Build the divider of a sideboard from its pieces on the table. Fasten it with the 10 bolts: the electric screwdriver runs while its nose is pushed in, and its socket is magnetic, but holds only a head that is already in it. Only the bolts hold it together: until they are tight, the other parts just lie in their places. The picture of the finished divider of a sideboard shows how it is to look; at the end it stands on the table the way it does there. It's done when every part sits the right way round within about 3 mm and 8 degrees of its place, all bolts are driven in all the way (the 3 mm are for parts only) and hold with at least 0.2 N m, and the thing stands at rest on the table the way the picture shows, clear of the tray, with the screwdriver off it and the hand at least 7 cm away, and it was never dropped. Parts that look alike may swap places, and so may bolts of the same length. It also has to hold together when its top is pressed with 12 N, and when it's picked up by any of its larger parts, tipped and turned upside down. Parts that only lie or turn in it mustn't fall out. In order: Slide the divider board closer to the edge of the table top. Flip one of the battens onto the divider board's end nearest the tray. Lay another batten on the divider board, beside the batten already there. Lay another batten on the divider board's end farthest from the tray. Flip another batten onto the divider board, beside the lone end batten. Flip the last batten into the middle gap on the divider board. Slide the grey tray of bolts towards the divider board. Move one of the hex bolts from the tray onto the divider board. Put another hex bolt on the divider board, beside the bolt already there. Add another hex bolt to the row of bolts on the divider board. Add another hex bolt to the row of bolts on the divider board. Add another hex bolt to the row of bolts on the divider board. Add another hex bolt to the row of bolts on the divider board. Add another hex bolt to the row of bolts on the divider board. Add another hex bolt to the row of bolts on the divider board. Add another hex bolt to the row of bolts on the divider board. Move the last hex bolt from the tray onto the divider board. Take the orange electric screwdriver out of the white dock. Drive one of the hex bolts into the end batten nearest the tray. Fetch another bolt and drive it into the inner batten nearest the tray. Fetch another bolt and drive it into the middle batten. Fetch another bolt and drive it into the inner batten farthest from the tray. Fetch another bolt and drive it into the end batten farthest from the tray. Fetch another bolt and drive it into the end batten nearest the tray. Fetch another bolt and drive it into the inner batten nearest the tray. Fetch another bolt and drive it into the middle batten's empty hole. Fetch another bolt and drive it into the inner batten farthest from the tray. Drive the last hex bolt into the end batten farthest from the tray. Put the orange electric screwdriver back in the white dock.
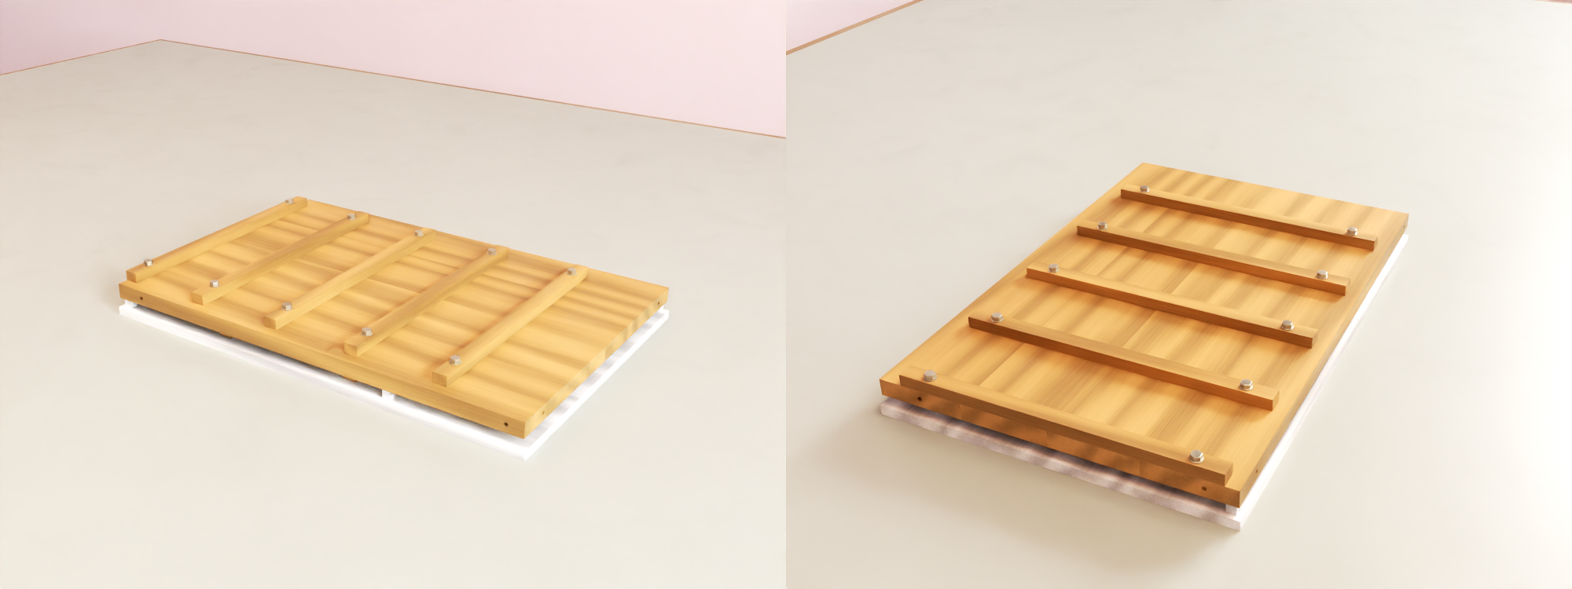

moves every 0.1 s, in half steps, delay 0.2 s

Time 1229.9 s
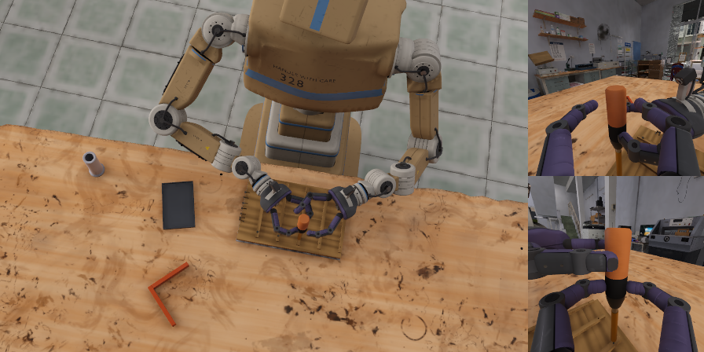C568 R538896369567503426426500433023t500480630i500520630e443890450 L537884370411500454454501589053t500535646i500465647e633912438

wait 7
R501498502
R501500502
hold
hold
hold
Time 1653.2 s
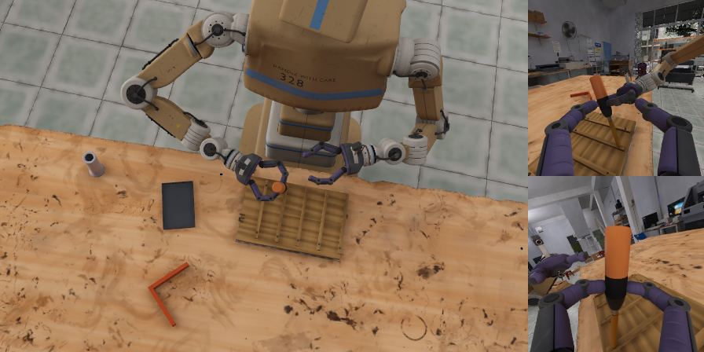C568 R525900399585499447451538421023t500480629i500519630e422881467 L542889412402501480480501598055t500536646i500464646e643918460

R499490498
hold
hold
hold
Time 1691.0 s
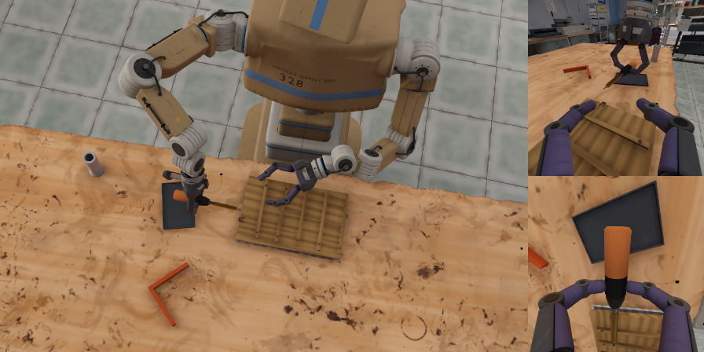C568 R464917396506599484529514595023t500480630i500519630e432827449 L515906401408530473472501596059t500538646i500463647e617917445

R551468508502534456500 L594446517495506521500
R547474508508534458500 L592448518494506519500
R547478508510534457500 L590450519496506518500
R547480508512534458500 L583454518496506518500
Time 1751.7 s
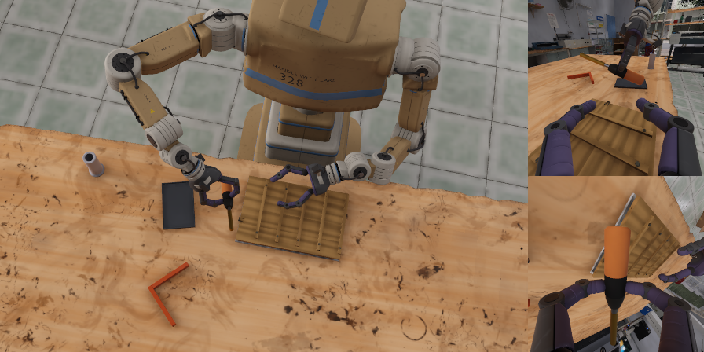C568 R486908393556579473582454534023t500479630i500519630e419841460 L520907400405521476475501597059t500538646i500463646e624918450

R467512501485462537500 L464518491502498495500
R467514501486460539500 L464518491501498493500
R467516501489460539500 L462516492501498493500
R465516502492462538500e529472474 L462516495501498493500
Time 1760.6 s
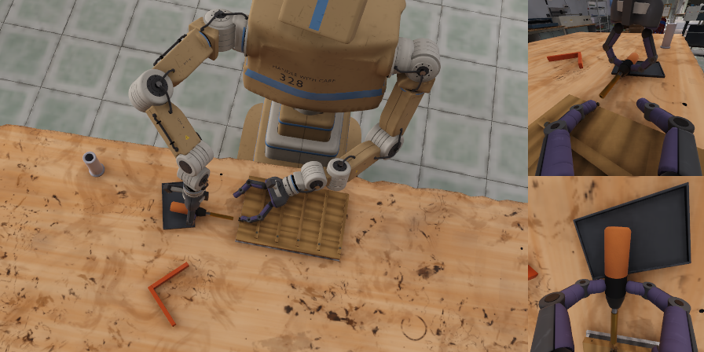C568 R460930392494599486519515597023t500480630i500519630e440833441 L494927395411536473472502596059t500539646i500463646e604915445

hold
L504498503
L504500503
L501500502
L501500502
L501500502i500499500
hold
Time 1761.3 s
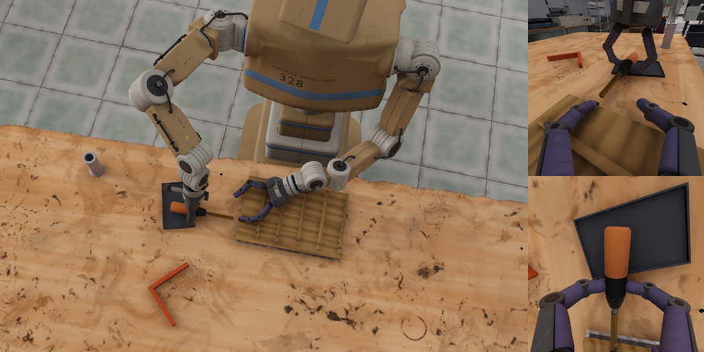C568 R460930392494599486519515597023t500480630i500519630e440833441 L494927395411536473472502596059t500539646i500462646e604916445

L504500503
hold
hold
L501498502502500499500
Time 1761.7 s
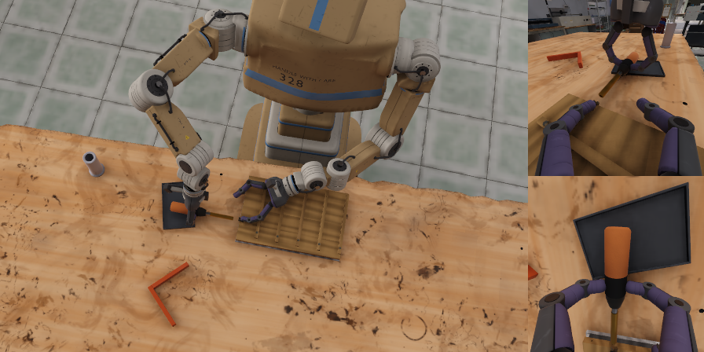C568 R460930392494599486519515597023t500480630i500519630e440833441 L494928395411535473472502596060t500539646i500462646e604916445

hold
hold
Le484504517
Li500501501
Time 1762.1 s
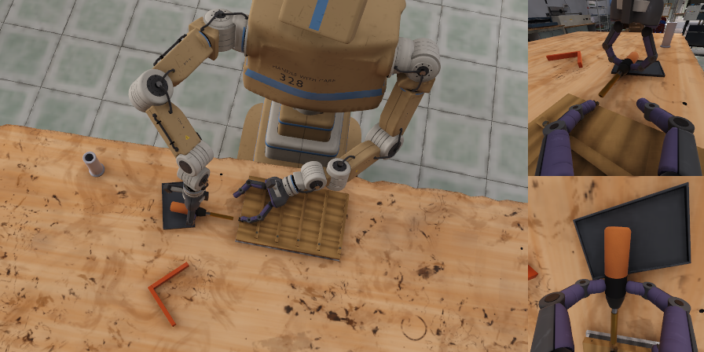C568 R460930392494599486519515597023t500480630i500519630e440833441 L494928395411536473472501596060t500539646i500461646e604915445

L504500503
L504500503
R503496501 L503498505
L503498505i500502500
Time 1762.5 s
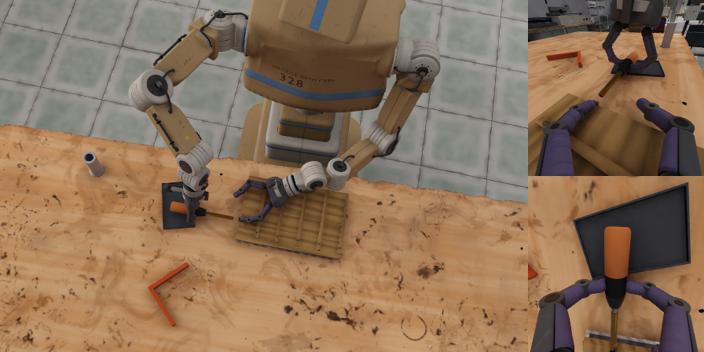C568 R460930392494599486519515597023t500480630i500519630e440833441 L494928395411536473472501596061t500539646i500461647e602916447

L503500505
L503500505
L504500507i500503499
hold
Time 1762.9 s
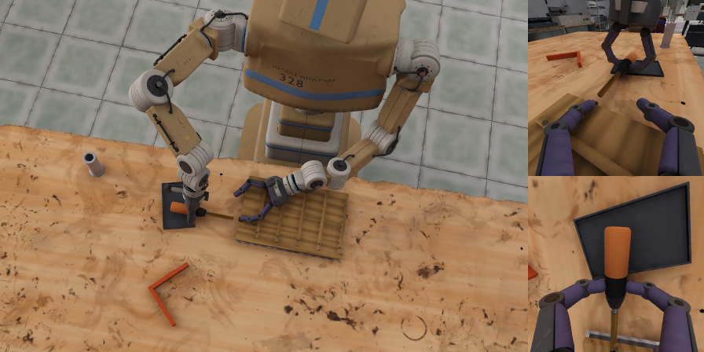C568 R460930392494599486519515597023t500480630i500519630e440833441 L494928396411536473472502596061t500539646i500461647e602916448

L504498504
L504498504
L503500505
L503498505
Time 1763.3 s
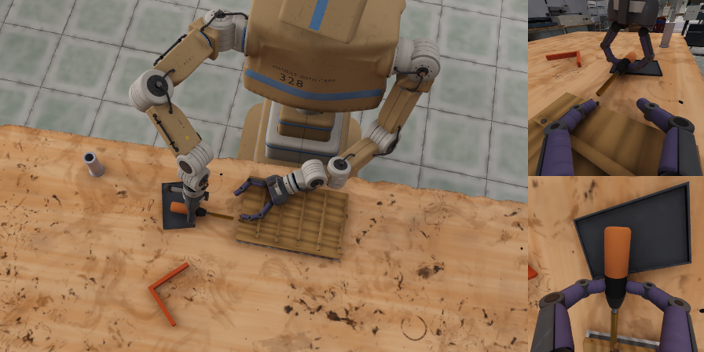C568 R460930392494599486519515597023t500480630i500519630e440833441 L494928397411536473472501596059t500539646i500463646e603917448

L503498505
hold
hold
L504498503
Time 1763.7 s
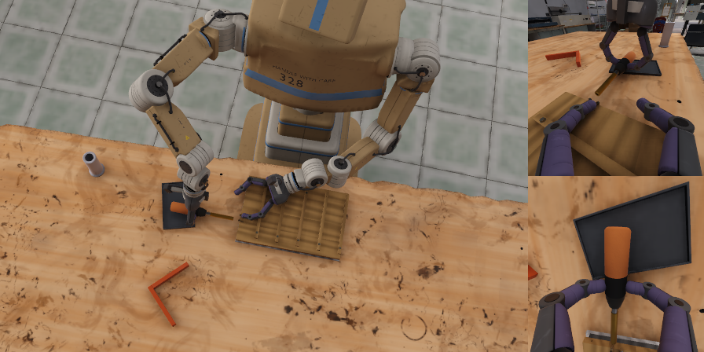C568 R460930392494599486519515597023t500480630i500519630e440833441 L494928397411536473472501596059t500539646i500463646e603917449

hold
hold
Li500500501e494500505
hold
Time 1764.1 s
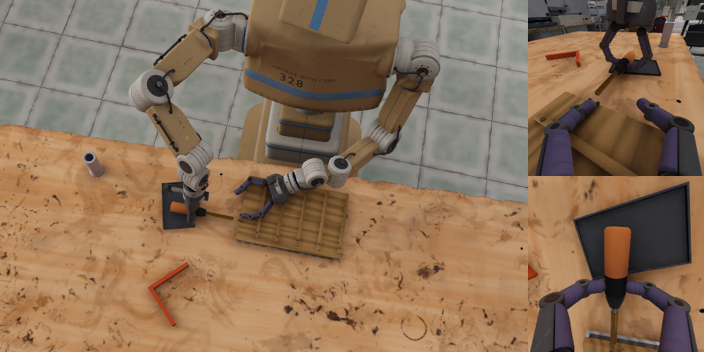C568 R460930392494599486519515597023t500480630i500519630e440833441 L495928398411536473472501596059t500539646i500463646e603917449

hold
L501496502
L501494502i500501499
L503492501
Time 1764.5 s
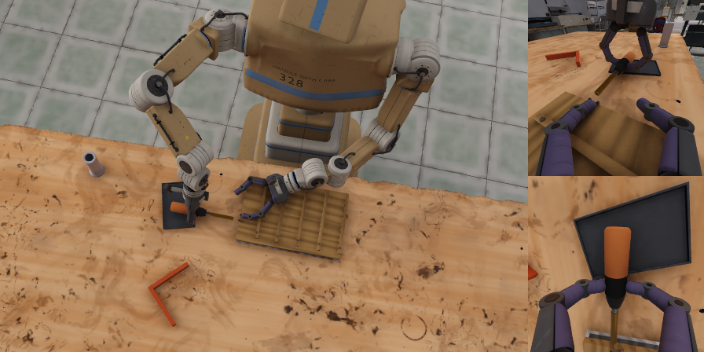C568 R460930392494599486519515597023t500480630i500519630e440833441 L495928398411536473472501596060t500539646i500462647e602917450

L502488499
L501486497
L500486491i500499500
L498486487
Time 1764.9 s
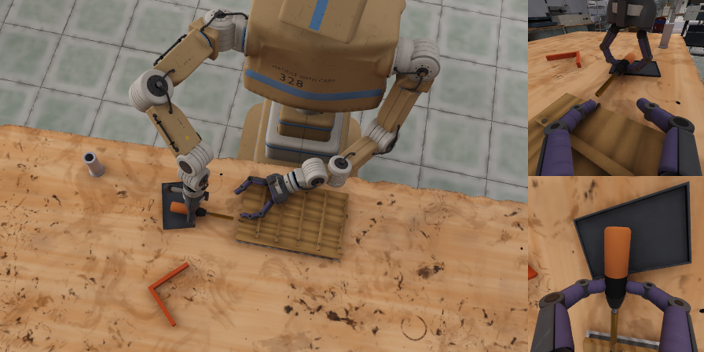C568 R460930392494599486519515597023t500480630i500519630e440833441 L495926397411536473472501596059t500539646i500463646e602917450

L496488488
L498488492e501490479
hold
L502494499
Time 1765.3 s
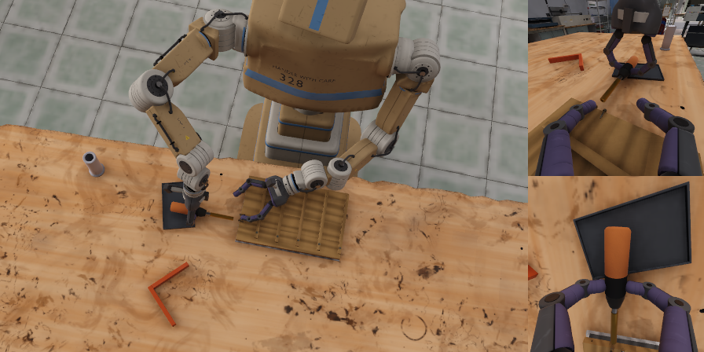C568 R460930392494599486519515597023t500480630i500519630e440833441 L494924395411536473472501596059t500539646i500462646e601916447

hold
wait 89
R502496504 L502498504
R504496507499500498500 L503500505
R506494512 L504500507
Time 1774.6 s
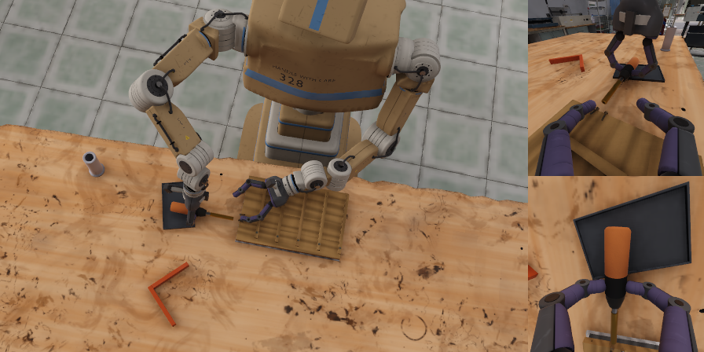C568 R460930392494599486519515597023t500480630i500519630e440833441 L494924394411536473472501596059t500539646i500462646e601915446

R508494516499500498500 L505500509
R509494518501500497500 L505498511
R507496514501502497500
R505496509 L503498505
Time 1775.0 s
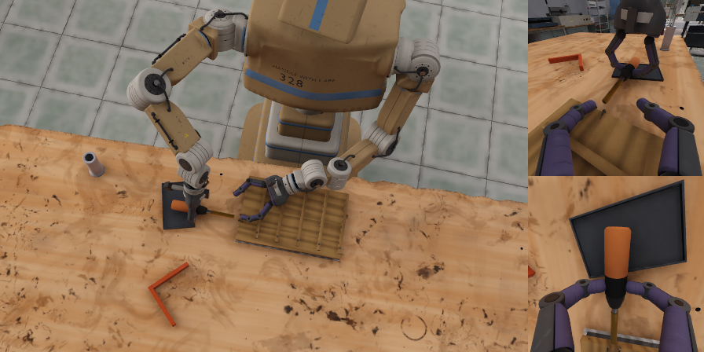C568 R461930394495599486519515597023t500480630i500519630e438833442 L494924395411536473472501596059t500539646i500462646e602916447

R503496505499500498500
hold
hold
hold
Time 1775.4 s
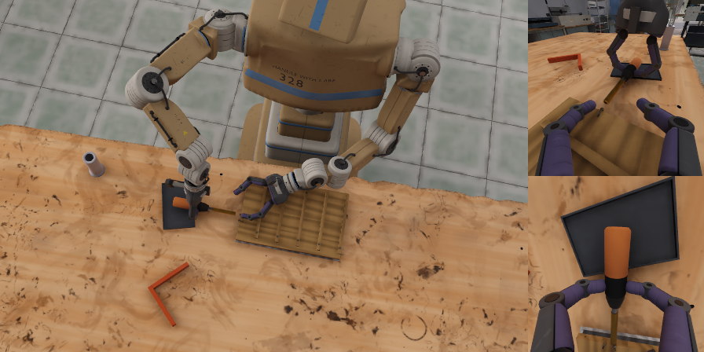C568 R462930396496599486520514597023t500480630i500519630e437833443 L494925396411536473472501596059t500539646i500462646e602916447

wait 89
R504496503 L503498505
R505498502 L502500508
R510500502i500478486 L503502510
R510500502 L504502512
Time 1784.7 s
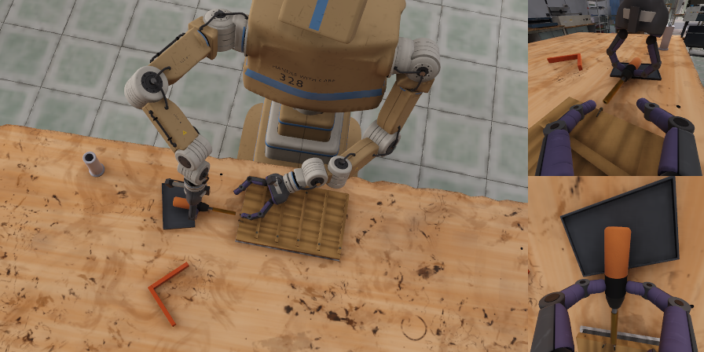C568 R462930396497599486520514597023t500480630i500519630e437833443 L494925397411536473472501596059t500539646i500462646e602916448

R508498503 L503504510
R508496503 L503504505
R508496503 L501504502
hold
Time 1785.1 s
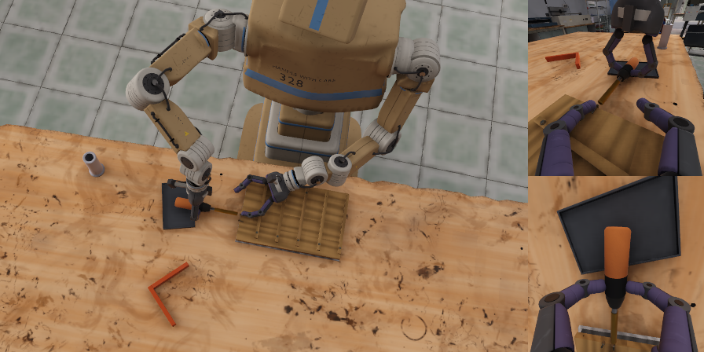C568 R463931396497599486520515597023t500480630i500519630e437834443 L494926399411536473472501596059t500539646i500462646e603917449

R503496501 L502498504
hold
hold
hold
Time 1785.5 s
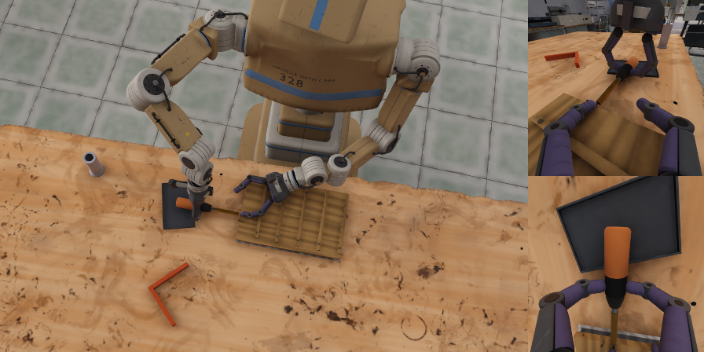C568 R464931396497599486520514597023t500480630i500519630e438834442 L494927399411536473472501596059t500539646i500462646e603917450

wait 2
L503498501
L503502501
L503504501
L501504502
L501506502
hold
